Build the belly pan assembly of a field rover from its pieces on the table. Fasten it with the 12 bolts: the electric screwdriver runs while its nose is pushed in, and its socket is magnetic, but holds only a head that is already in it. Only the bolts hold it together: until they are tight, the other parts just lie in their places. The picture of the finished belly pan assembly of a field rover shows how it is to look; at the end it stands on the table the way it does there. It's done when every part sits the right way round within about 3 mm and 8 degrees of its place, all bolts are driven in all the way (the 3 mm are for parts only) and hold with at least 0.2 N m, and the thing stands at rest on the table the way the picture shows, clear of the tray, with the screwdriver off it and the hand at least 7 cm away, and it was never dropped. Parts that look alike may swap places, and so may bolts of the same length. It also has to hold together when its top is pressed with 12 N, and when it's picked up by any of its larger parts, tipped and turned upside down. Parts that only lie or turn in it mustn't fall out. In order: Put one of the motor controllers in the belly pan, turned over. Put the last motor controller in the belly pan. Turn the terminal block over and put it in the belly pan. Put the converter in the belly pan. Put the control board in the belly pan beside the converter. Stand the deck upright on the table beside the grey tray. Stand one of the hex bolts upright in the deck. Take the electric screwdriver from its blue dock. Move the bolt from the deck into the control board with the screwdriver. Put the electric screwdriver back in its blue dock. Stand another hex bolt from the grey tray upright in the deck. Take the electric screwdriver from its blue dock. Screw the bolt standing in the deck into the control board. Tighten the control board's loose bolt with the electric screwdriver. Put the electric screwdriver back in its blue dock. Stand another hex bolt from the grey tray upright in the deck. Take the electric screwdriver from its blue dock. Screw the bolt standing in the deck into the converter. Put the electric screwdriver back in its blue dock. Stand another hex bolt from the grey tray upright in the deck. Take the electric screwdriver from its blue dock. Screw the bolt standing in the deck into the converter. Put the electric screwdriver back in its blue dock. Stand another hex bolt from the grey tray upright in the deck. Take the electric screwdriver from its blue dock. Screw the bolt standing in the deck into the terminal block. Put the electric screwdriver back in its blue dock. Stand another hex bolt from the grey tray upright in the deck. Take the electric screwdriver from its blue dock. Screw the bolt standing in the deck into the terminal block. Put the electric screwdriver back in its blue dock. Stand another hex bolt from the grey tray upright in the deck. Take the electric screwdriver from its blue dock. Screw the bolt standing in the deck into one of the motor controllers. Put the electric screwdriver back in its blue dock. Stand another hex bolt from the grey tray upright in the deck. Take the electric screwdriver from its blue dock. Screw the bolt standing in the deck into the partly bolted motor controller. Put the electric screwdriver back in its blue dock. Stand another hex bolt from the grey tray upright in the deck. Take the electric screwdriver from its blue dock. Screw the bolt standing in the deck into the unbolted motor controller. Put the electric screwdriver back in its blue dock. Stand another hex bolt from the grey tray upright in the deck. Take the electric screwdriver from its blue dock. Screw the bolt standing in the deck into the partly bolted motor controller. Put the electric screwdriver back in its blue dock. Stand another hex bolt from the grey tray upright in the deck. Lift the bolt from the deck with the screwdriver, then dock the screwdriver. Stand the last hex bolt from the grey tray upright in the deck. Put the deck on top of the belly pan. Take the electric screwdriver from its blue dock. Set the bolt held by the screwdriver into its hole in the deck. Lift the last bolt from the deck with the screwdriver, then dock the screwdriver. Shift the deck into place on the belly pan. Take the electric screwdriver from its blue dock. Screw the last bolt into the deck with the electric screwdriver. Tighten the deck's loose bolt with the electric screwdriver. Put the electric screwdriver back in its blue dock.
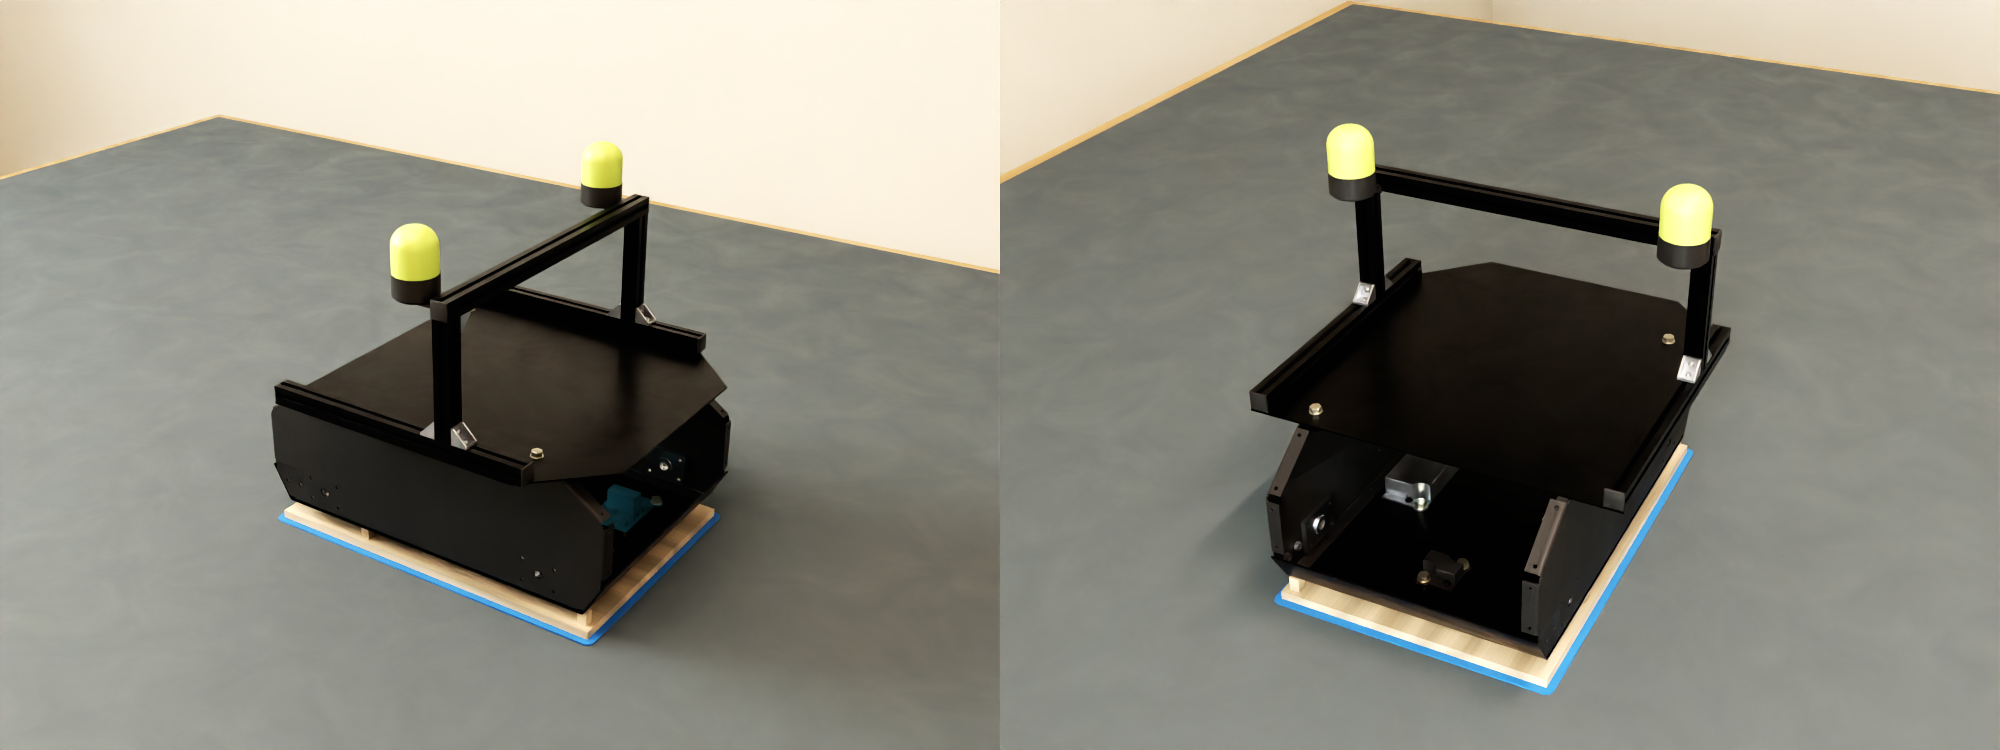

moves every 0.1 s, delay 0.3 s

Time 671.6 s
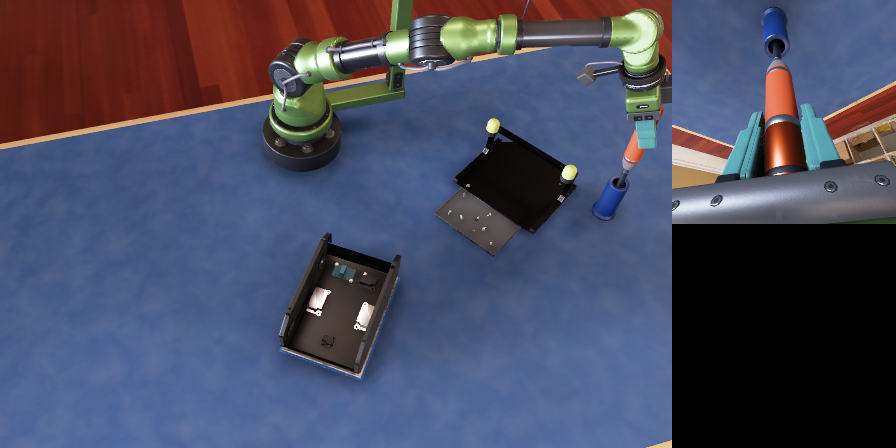C555 R637713447540591488529500596034e539675462

R473487519499502496500
R467495525499502496500
R463500527500502496500
R462502526500502496500
R463502517500502497500
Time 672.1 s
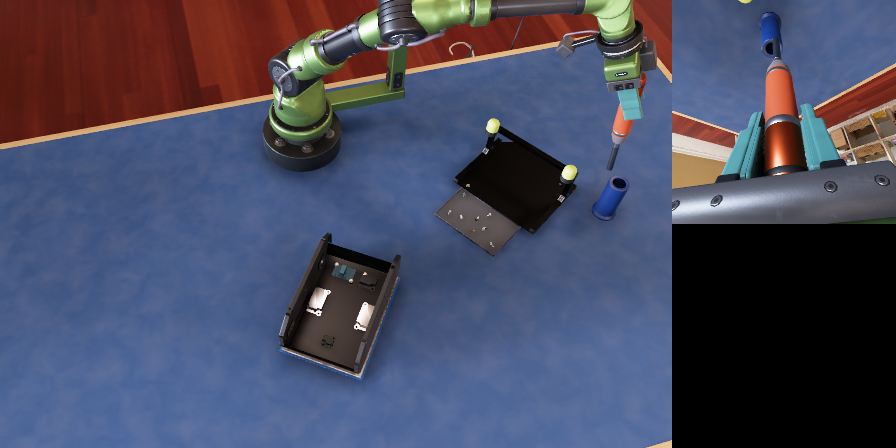C555 R626702454546588486531499595034e525662461

R464501505500502498500
R463501493e464485511
R463503485500500501500
R463505486501500503500
R464508492501500504500
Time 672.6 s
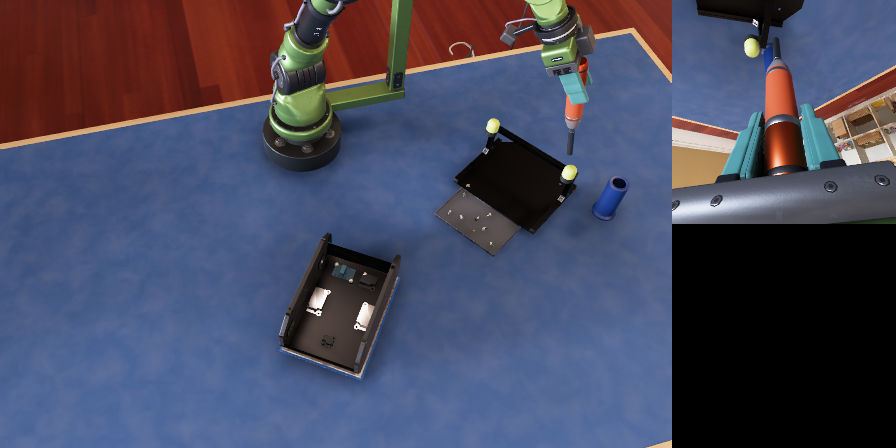C555 R608703462551585484534497594034e502647467

R465511497501500505500
R466512500501500505500e479496512
R466512502501500505500e477501494
R465512502501500505500
R461512503502500506500
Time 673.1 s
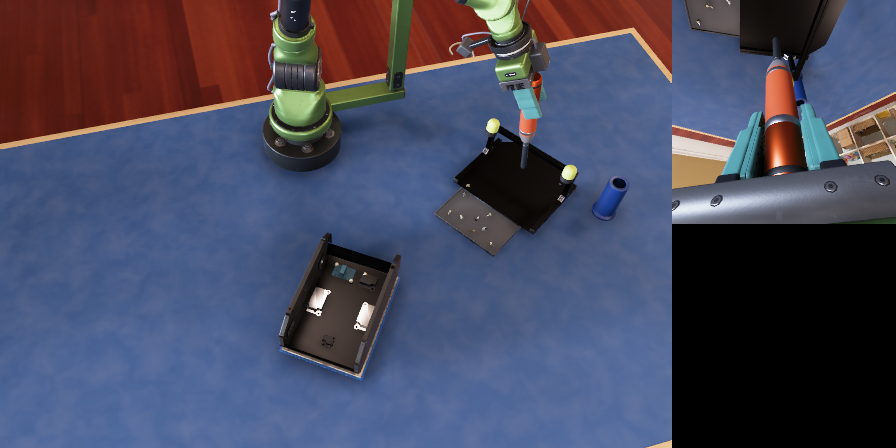C555 R586709457546588485535498594034e486641476

R459514503502499506500
R463516503501499506500e473511477
R471516503501500505500e480512476
R484513502e489509482
R493509501501500501500
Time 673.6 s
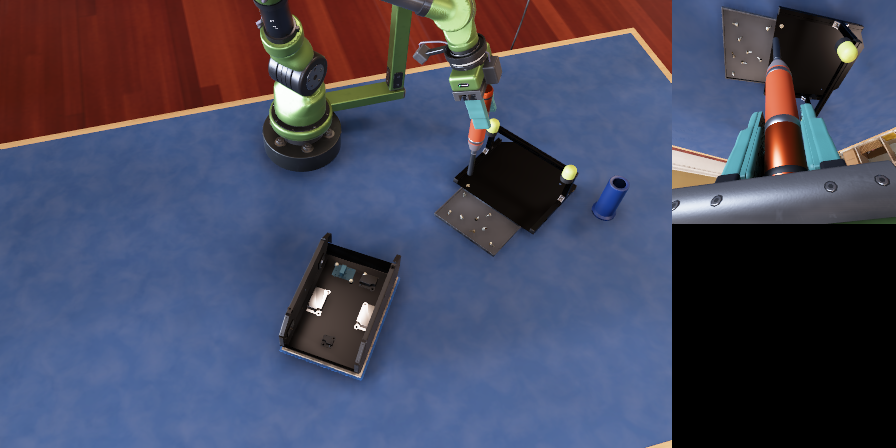C555 R565717459536592487534500594034e471643471

R498504500
R500500500
hold
hold
hold
